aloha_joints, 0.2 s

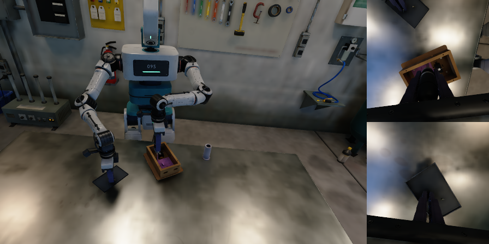R joints 60 23 -60 58 58 -89 -65, 582 -222 16, 0 0 -100, -100 -4 0, 6. L joints 77 8 -74 73 74 -99 -25, 508 11 150, 0 0 -100, -100 -4 0, 34. Torso joints 365. Base. Camera 1312 -71 855, -80 20 -56, 19 98 9
[1.348, 0.137, -1.299, 1.278, 1.286, -1.733, -0.442, 0.27, 1.046, 0.400, -1.042, 1.004, 1.008, -1.547, -1.128, 0.05, 0.365, 0.000, 0.000, 0.000]

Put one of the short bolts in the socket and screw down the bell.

[1.341, 0.137, -1.304, 1.273, 1.284, -1.723, -0.458, 0.19, 1.047, 0.397, -1.043, 0.998, 1.008, -1.545, -1.131, 0.05, 0.365, 0.000, 0.000, 0.000]
